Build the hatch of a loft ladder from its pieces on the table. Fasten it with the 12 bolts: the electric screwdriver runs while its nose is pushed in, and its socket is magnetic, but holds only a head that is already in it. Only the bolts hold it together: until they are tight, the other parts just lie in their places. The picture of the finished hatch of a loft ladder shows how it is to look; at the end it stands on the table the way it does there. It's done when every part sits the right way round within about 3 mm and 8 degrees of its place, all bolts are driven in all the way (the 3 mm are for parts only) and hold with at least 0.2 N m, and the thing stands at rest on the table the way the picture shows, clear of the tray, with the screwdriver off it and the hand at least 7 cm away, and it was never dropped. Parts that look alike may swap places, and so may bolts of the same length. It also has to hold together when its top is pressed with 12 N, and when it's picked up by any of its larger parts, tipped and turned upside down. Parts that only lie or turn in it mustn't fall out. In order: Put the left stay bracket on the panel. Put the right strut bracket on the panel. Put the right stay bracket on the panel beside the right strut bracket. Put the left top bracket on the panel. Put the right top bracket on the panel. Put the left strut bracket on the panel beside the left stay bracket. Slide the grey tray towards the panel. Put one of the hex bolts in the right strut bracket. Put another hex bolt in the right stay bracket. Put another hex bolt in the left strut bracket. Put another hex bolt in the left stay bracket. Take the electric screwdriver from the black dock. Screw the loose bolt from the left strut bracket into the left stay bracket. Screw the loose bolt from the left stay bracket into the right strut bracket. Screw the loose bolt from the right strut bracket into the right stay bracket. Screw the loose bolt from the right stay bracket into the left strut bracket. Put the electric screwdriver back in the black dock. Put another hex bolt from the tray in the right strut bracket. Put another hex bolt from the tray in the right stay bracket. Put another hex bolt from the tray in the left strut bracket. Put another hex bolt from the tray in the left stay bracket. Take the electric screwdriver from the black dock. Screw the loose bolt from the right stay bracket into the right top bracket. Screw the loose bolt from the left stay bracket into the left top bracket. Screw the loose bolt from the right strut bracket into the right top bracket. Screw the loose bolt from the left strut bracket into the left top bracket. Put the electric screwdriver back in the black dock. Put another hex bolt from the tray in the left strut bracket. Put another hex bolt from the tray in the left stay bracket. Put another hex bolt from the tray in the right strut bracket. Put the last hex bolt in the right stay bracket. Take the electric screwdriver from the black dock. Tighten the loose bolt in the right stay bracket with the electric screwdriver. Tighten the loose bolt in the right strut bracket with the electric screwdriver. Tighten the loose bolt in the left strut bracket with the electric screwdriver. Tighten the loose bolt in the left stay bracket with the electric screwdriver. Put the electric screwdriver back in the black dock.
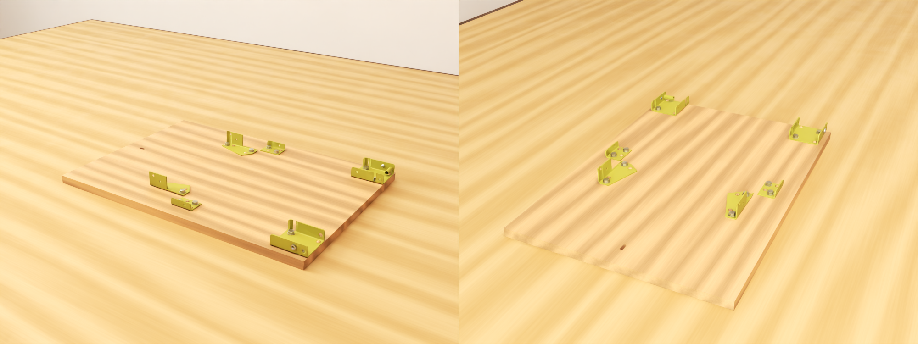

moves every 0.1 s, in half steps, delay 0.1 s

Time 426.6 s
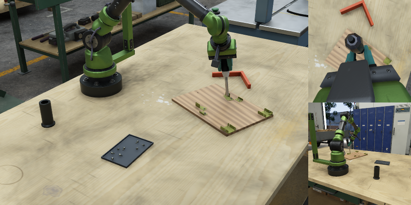C529 R561653591523586546597484481028e487572601

R503500503
hold
hold
hold
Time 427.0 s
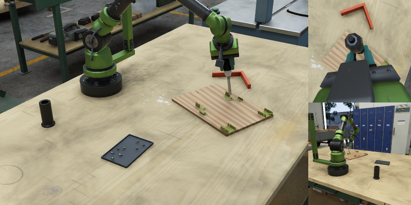C529 R562653593523585547597483484028e487572602

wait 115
R501500499
R504504498
R504506498
R503506497
R503506497
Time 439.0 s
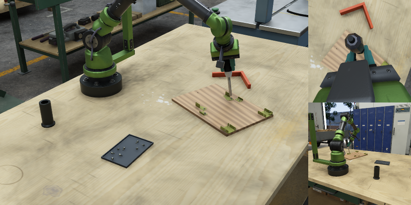C529 R563654593523585547597483484028e488573601

R503506497
R501504499
R501504499
hold
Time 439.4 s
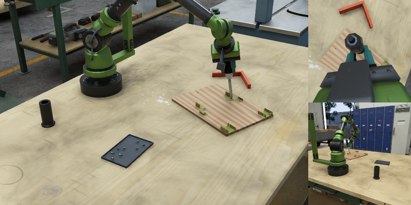C529 R563655592523585547597483484028e489574601

R499502501
R499502501
R499502501
R499502501
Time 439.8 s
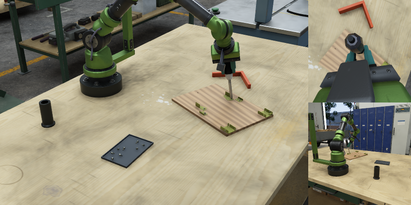C529 R563656592523585547597483484028e489574600

hold
R500500500
hold
hold
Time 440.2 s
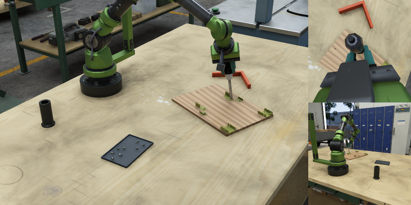C529 R563656593523585547597483484028e489574601

hold
hold
hold
hold
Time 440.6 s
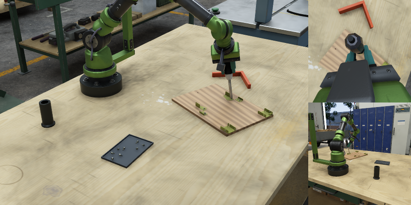C529 R563656593523585547597483484028e489574601

hold
hold
hold
hold
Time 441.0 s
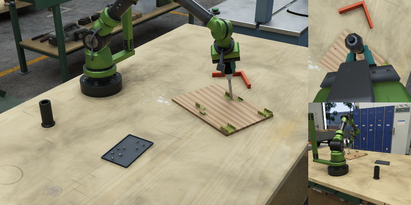C529 R563656593523585547597483484028e489574601

hold
hold
hold
hold
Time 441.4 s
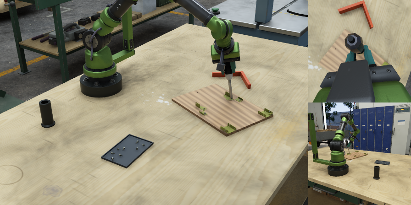C529 R563656593523585547597483484028e489574601

hold
hold
hold
hold
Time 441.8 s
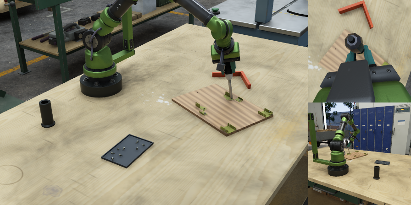C529 R563656593523585547597483484028e489574601

hold
hold
hold
hold
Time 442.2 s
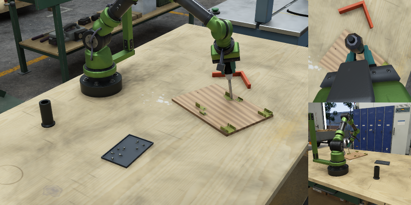C529 R563656593523585547597483484028e489574601

hold
hold
hold
hold
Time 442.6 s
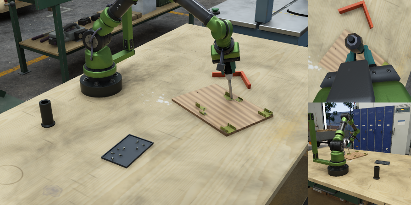C529 R563656593523585547597483484028e489574601

hold
hold
hold
hold
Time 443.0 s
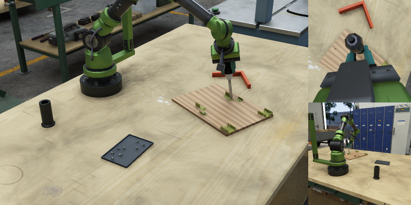C529 R563656593523585547597483484028e489574601

hold
hold
hold
hold
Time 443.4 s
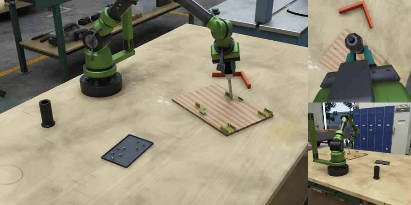C529 R563656593523585547597483484028e489574601

hold
hold
hold
hold
hold
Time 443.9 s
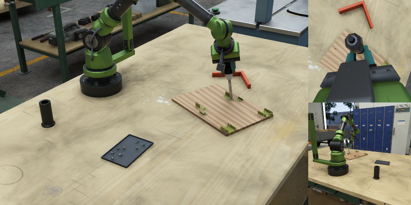C529 R563656593523585547597483484028e489574601

hold
hold
hold
hold
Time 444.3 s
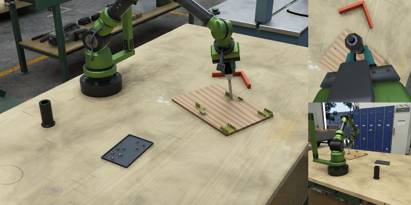C529 R563656593523585547597483484028e489574601

hold
hold
hold
hold
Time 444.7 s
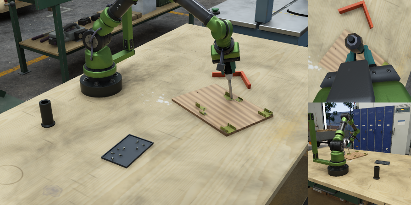C529 R563656593523585547597483484028e489574601

hold
hold
hold
hold
